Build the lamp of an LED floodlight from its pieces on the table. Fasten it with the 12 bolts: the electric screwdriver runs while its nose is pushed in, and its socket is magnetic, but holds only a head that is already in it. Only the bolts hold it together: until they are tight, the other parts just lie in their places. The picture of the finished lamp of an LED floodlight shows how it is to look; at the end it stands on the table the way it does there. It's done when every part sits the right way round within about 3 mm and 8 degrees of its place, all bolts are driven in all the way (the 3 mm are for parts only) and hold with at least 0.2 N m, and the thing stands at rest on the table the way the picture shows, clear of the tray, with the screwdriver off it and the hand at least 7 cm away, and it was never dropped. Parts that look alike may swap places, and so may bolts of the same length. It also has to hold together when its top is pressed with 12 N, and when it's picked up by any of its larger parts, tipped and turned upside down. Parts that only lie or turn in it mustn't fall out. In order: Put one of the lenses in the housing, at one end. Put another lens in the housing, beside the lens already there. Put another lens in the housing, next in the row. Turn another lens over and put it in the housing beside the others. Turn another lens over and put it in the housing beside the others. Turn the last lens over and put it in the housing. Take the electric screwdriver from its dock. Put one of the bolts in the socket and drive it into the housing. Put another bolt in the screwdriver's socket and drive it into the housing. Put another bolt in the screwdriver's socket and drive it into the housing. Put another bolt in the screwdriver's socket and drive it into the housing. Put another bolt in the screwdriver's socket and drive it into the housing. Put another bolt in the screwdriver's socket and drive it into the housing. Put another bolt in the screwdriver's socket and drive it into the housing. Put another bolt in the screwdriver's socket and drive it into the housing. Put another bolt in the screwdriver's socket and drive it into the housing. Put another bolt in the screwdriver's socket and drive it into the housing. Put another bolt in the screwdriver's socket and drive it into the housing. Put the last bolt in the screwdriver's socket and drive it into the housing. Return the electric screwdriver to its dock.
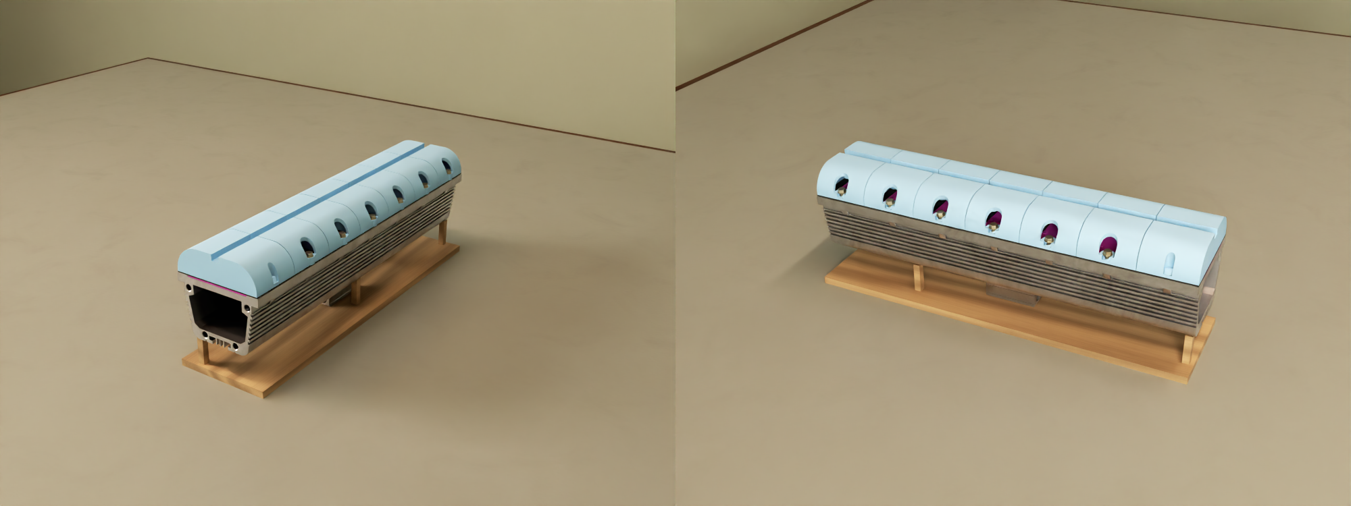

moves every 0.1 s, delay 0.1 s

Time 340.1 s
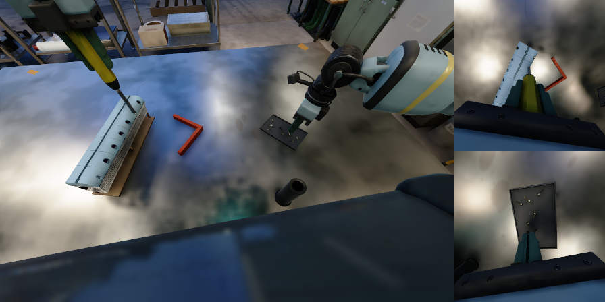C559 R554602330482598498554512583002e626544283 L427553338502600500599498516029e395515270

R448489497500490519500 L500504501
R447490497501490519500
R448490497502490519500 L500505501
R449489497502490519500e485509510
R448488498503491519500
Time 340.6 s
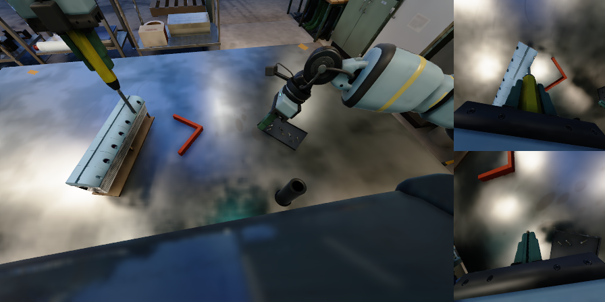C559 R526596328450586493530525592002e619549289 L427553339501600500599499516029e395515270

R448486498504491520500
R449486497504492520500 L500505500
R449485497505493519500
R449487497505493519500
R450487496506493520500e476520508 L499504500
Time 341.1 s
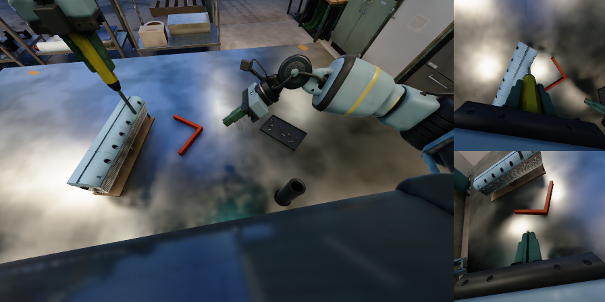C559 R497589327424564489505523597002e608557295 L427554339501600500599499516029e395516270

R450487495506494520500
R450487495507495520500 L500504500
R451486496507496520500
R453487495507497519500
R455488494506497517500 L500505501
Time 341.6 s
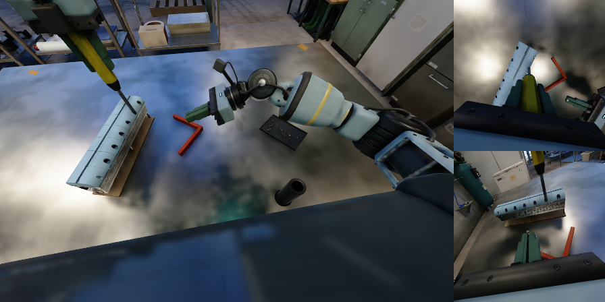C559 R470581324407534486488510599002e592570298 L427554339501600500599499516029e395515270

R461491494505498514500
R470495496504499510500
R480498498502499506500
R489500500
R495501500
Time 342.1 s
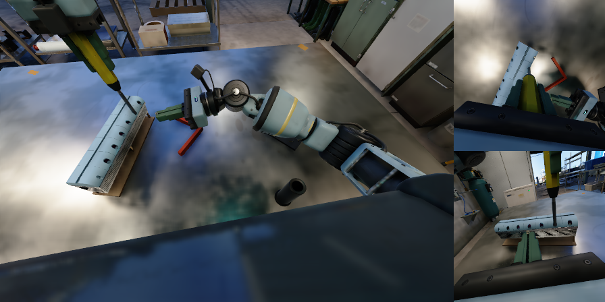C559 R454578322403516484484500599002e576580297 L427554339501600500599499516029e395516270

hold
hold
hold
hold
hold
